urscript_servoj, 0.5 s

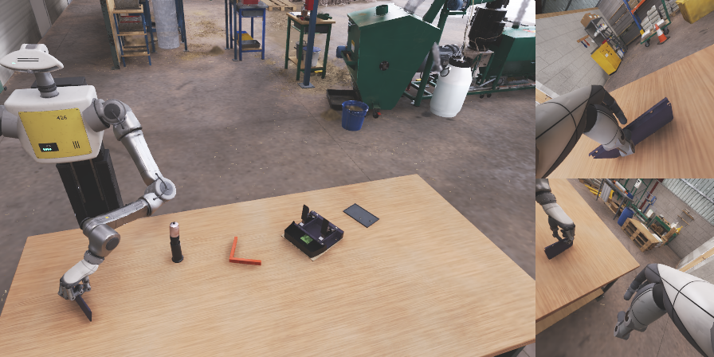R joints 59 84 -63 122 68 -48 35, 620 -320 1019, 1 0 -100, 90 44 1, 13, tips 16 30 122, 18 71 123, 7 47 80, -11 43 71. L joints 36 28 -36 95 52 -57 -15, 686 70 826, 14 -13 -98, -51 84 -18, 4, tips 17 -36 122, 19 -65 124, 7 -47 80, -11 -43 71. Torso joints 732. Base. Camera 1572 479 1892, -78 23 -58, 26 97 4
servoj([1.0319, 1.4647, -1.1082, 2.1353, 1.1937, -0.8394, 0.6158]) # right
rq_move(224) # right
set_thumb([0.016, 0.030, 0.122]) # right
set_index([0.018, 0.071, 0.123]) # right
set_middle([0.007, 0.047, 0.080]) # right
set_ring([-0.011, 0.043, 0.071]) # right
servoj([0.6206, 0.4852, -0.6356, 1.6558, 0.9117, -1.0031, -0.2553]) # left
rq_move(246) # left
set_thumb([0.017, -0.036, 0.122]) # left
set_index([0.019, -0.065, 0.124]) # left
set_middle([0.007, -0.047, 0.080]) # left
set_ring([-0.011, -0.043, 0.071]) # left
set_torso([0.732])
set_base([0.000, 0.000, 0.0000])

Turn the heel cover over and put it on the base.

servoj([1.0318, 1.4651, -1.1080, 2.1363, 1.1932, -0.8395, 0.6167]) # right
set_middle([0.007, 0.048, 0.080]) # right
servoj([0.6910, 0.4561, -0.7094, 1.5989, 0.8333, -1.1152, -0.1868]) # left
rq_move(255) # left
set_thumb([0.017, -0.040, 0.121]) # left
set_index([0.019, -0.061, 0.122]) # left
set_middle([0.007, -0.047, 0.079]) # left
set_ring([-0.011, -0.044, 0.070]) # left
set_base([0.000, 0.000, 0.0001])
